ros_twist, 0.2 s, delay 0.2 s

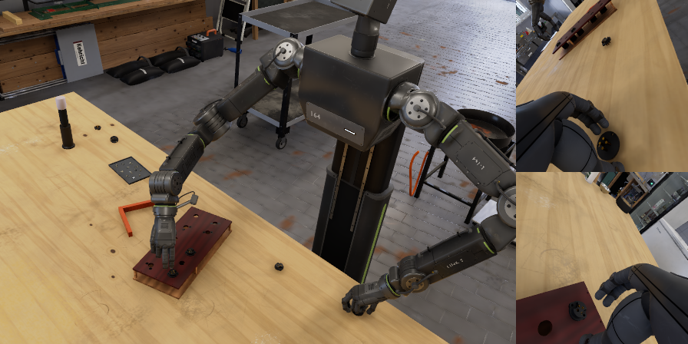R 578 -154 850, 3 0 -100, 65 76 2, 42, tips 12 12 105, 20 67 105, 5 67 105, -8 34 55, -18 33 50. L 278 277 774, 0 -1 -100, -56 83 -1, 42, tips 13 -12 104, 20 -66 105, 5 -67 106, -9 -34 55, -18 -33 50. Base. Camera 1133 597 1787, -63 -53 -57, -68 73 8

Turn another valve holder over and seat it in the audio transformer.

right_twist: {linear: {x: 0.000, y: 0.000, z: 0.000}, angular: {x: 0.00, y: 0.00, z: 0.00}}
right_gripper: {position: 0.042}
right_thumb: {thumb_x: 0.000, thumb_y: 0.000, thumb_z: 0.000}
right_index: {index_x: 0.000, index_y: 0.000, index_z: 0.000}
right_middle: {middle_x: 0.000, middle_y: 0.000, middle_z: 0.000}
right_ring: {ring_x: 0.000, ring_y: 0.000, ring_z: 0.000}
right_little: {little_x: 0.000, little_y: 0.000, little_z: 0.000}
left_twist: {linear: {x: 0.002, y: 0.000, z: 0.000}, angular: {x: 0.00, y: 0.00, z: 0.00}}
left_gripper: {position: 0.042}
left_thumb: {thumb_x: 0.000, thumb_y: 0.000, thumb_z: 0.000}
left_index: {index_x: 0.000, index_y: 0.000, index_z: 0.000}
left_middle: {middle_x: 0.000, middle_y: 0.000, middle_z: 0.000}
left_ring: {ring_x: 0.000, ring_y: 0.000, ring_z: 0.000}
left_little: {little_x: 0.000, little_y: 0.000, little_z: 0.000}
cmd_vel: {linear: {x: 0.000, y: 0.000}, angular: {z: 0.00}}
